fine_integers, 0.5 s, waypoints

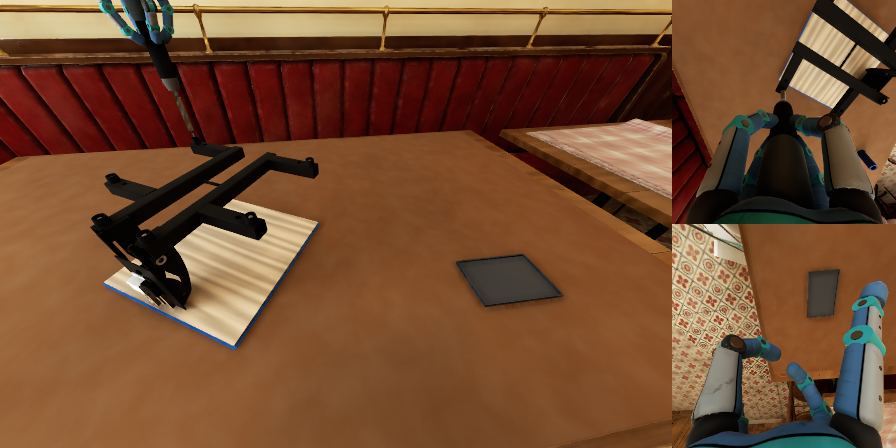R 349 -301 1069, 0 0 -100, 87 -50 0, 14, tips 0 -14 112, 92 0 112, 0 14 111, -90 0 114. L 583 433 1105, -1 -4 -100, -45 -89 4, 22, tips 0 17 122, 17 0 123, 0 -18 122, -17 0 123. Base. Head 12 42. Camera 158 18 1123, 73 16 -67, 21 -98 0
34897,-30085,106871,-27175,-15733,25,1406,0,-1376,11160,9211,0,11212,0,1370,11129,-9006,0,11377,58318,43320,110523,30158,-7142,-83,2174,0,1703,12228,1723,0,12288,0,-1811,12196,-1730,0,12273,0,0,0,2107,7329

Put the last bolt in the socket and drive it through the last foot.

34866,-30102,106879,-27175,-15732,19,1419,0,-1439,11145,9599,0,10824,0,1410,11120,-9376,0,11041,58589,43530,109887,30163,-7144,-75,732,100,-899,10521,-2476,-600,8488,300,2190,8793,2152,-700,8986,0,0,3,2129,7317
